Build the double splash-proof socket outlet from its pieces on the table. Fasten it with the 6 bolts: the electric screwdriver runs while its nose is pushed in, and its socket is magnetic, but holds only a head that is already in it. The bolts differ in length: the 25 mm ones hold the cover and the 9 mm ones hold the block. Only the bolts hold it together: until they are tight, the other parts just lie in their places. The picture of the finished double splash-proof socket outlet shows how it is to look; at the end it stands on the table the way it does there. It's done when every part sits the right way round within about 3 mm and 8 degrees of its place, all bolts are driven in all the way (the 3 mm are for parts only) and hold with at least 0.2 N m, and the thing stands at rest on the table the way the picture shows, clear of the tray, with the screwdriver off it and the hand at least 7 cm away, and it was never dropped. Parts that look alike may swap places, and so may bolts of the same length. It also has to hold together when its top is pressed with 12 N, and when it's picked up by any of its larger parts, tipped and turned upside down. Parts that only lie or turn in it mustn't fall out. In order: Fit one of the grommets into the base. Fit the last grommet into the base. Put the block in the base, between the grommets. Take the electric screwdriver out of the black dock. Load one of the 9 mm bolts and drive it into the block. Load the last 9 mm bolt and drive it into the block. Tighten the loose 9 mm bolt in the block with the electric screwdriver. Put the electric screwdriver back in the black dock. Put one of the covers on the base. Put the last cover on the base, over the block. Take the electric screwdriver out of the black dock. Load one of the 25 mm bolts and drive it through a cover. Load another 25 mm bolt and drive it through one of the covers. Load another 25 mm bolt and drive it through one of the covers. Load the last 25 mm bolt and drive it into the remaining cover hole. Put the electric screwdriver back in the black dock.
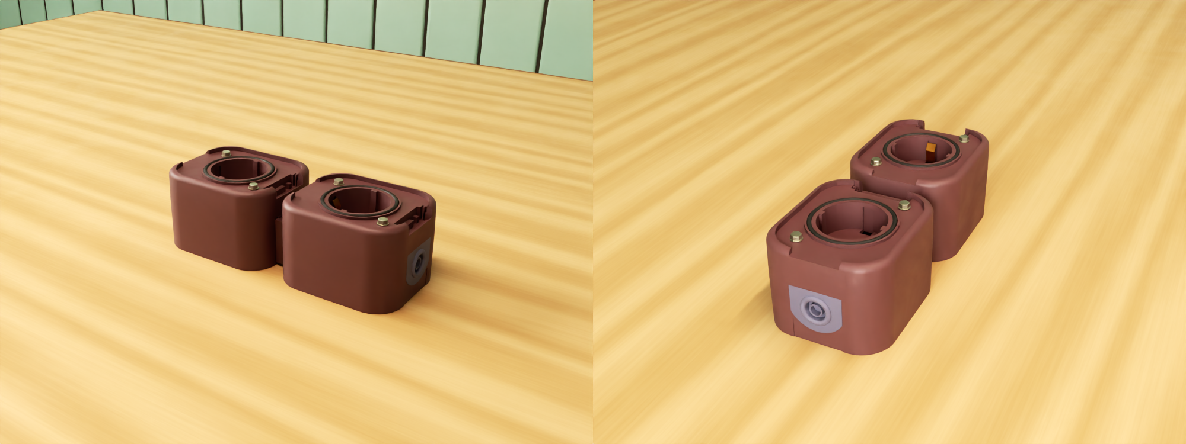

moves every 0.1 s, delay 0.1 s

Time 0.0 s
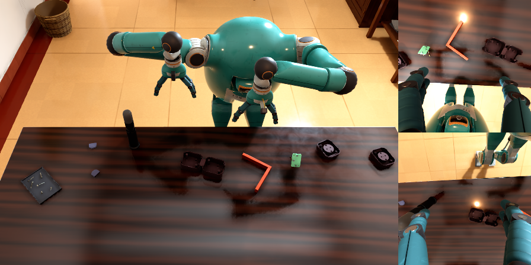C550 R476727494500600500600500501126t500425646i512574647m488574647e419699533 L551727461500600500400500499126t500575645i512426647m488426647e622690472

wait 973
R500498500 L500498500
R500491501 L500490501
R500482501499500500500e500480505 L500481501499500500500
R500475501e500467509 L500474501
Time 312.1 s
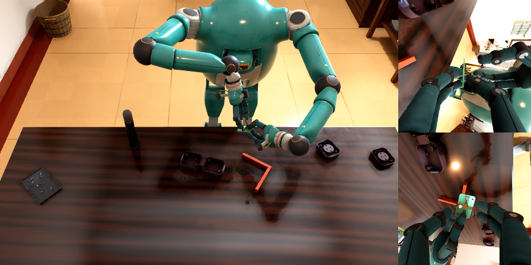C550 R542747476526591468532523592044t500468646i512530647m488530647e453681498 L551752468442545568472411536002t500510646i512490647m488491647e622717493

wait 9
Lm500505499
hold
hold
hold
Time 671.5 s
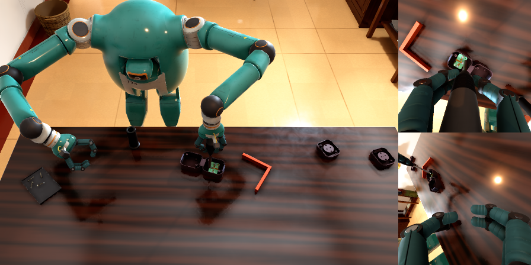C550 R401754432569572495440553440020t500481629i512518631m488518631e319712498 L510749442501600504402502482024t500522645i512483645m488479647e555683499

hold
hold
hold
hold
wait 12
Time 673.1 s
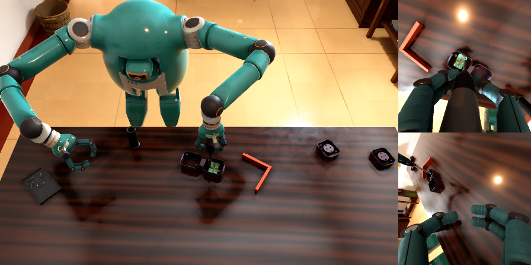C550 R401754432569572495440553440020t500481629i512518631m488518631e319712498 L510749442501600504402502482024t500522645i512483645m488479647e555683499

hold
hold
hold
hold
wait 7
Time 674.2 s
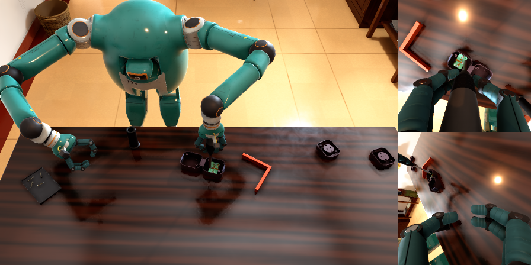C550 R401754432569572495440553440020t500481629i512518631m488518631e319712498 L510749442501600504402502482024t500522645i512483645m488479647e555683499

hold
hold
hold
hold
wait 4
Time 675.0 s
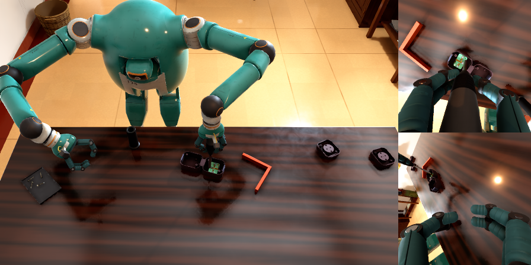C550 R401754432569572495440553440020t500481629i512518631m488518631e319712498 L510749442501600504402502482024t500522645i512483645m488479647e555683499

hold
hold
hold
hold
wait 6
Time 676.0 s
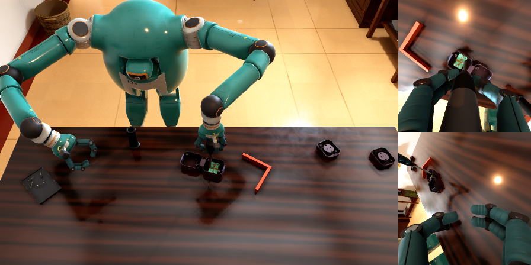C550 R401754432569572495440553440020t500481629i512518631m488518631e319712498 L510749442501600504402502482024t500522645i512483645m488479647e555683499

hold
hold
hold
hold
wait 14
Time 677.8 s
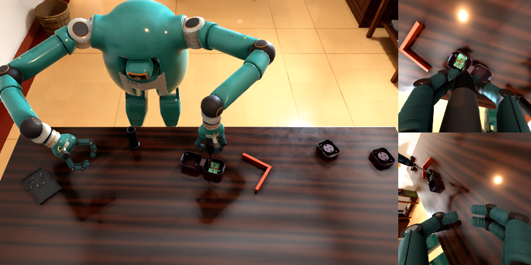C550 R401754432569572495440553440020t500481629i512518631m488518631e319712498 L510749442501600504402502482024t500522645i512483645m488479647e555683499

hold
hold
hold
hold
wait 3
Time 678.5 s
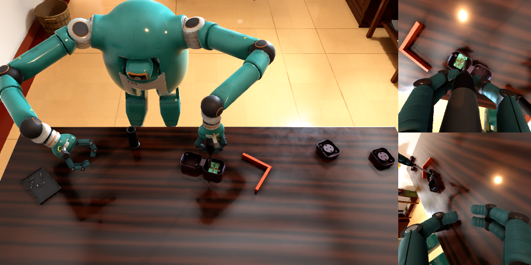C550 R401754432569572495440553440020t500481629i512518631m488518631e319712498 L510749442501600504402502482024t500522645i512483645m488479647e555683499

hold
hold
hold
hold
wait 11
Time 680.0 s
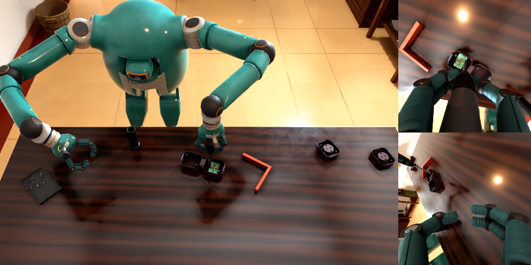C550 R401754432569572495440553440020t500481629i512518631m488518631e319712498 L510749442501600504402502482024t500522645i512483645m488479647e555683499

hold
hold
hold
hold
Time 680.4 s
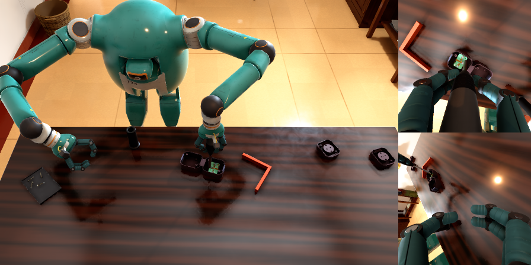C550 R401754432569572495440553440020t500481629i512518631m488518631e319712498 L510749442501600504402502482024t500522645i512483645m488479647e555683499

hold
hold
hold
hold
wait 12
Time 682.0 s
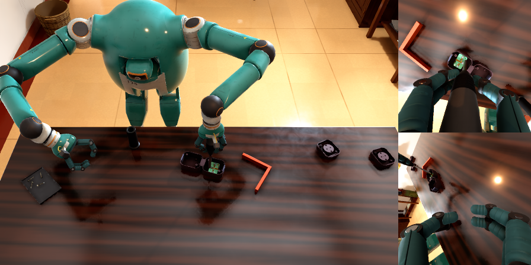C550 R401754432569572495440553440020t500481629i512518631m488518631e319712498 L510749442501600504402502482024t500522645i512483645m488479647e555683499

hold
hold
hold
hold
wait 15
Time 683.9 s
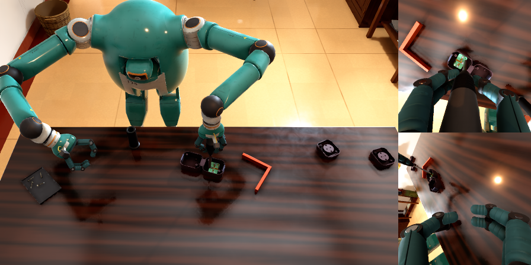C550 R401754432569572495440553440020t500481629i512518631m488518631e319712498 L510749442501600504402502482024t500522645i512483645m488479647e555683499

hold
hold
hold
hold
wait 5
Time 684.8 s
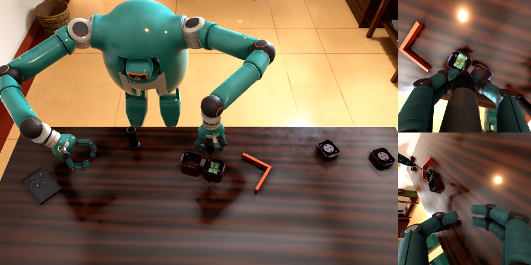C550 R401754432569572495440553440020t500481629i512518631m488518631e319712498 L510749442501600504402502482024t500522645i512483645m488479647e555683499

hold
hold
hold
hold
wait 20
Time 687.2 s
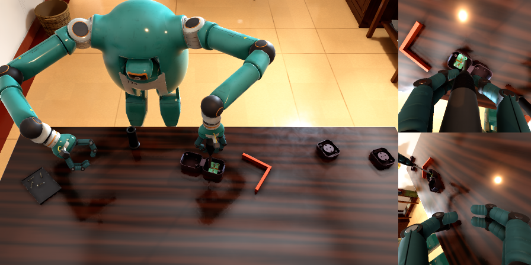C550 R401754432569572495440553440020t500481629i512518631m488518631e319712498 L510749442501600504402502482024t500522645i512483645m488479647e555683499

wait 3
Li500511497
hold
hold
Li500512496
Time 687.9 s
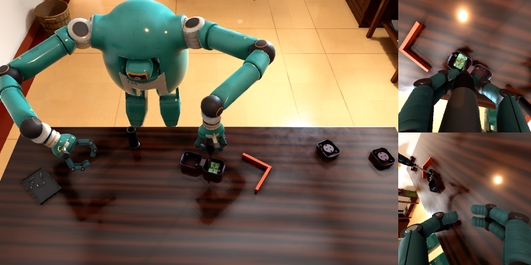C550 R401754432569572495440553440020t500481629i512518631m488518631e319712498 L510749442501600504402502482024t500522645i512482646m488479647e555683499

hold
hold
hold
hold
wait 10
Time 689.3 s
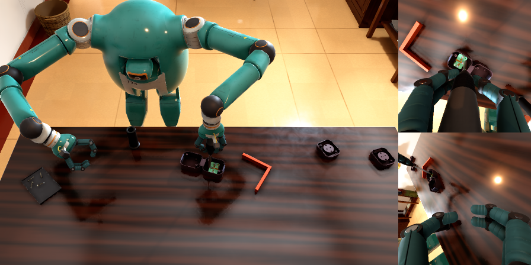C550 R401754432569572495440553440020t500481629i512518631m488518631e319712498 L510749442501600504402502482024t500522645i512483646m488479647e555683499

hold
hold
hold
hold
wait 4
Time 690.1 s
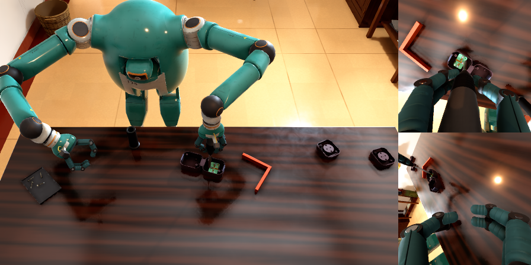C550 R401754432569572495440553440020t500481629i512518631m488518631e319712498 L510749442501600504402502482024t500522645i512483646m488479647e555683499

L500501501
L500503501e500498500
L500505501
L500506501
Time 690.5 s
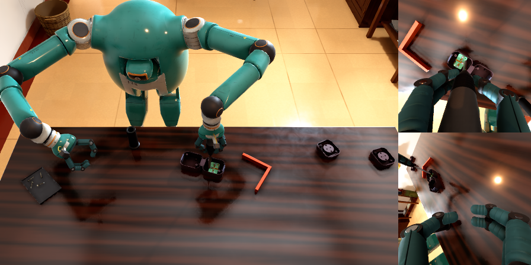C550 R401755432569572495440554440020t500481629i512518631m488518631e319712498 L510750443501600504402502482024t500522645i512483646m488479647e555683499

L500505500
L500508500
L500506499
L500504499
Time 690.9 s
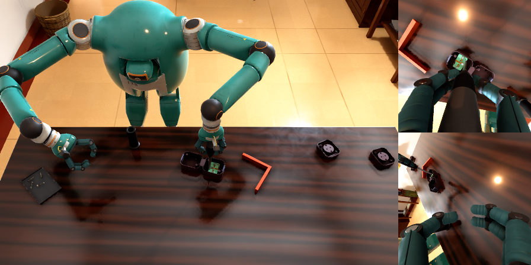C550 R401754432569572495440553440020t500481629i512518631m488518631e319712497 L510753443501600504402502482024t500522645i512483646m488479647e555684499

L500504500
L500503500
L500502500
L500502501
